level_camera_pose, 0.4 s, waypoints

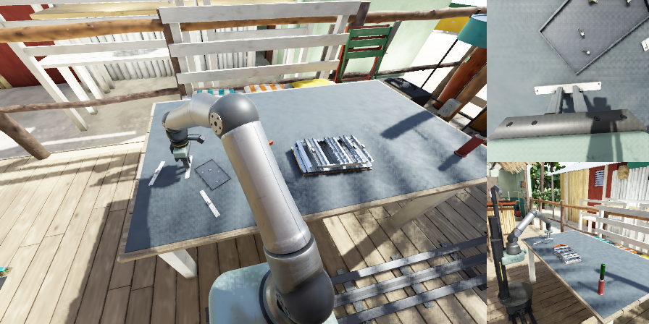R -249 605 538, 0 100 0, 8 0 -100, 18. Base. Camera 629, 0 74 67, 100 0 0
R438651384500600500508500400018 B500500500

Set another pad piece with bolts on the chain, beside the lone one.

R438651384500600500508500400012
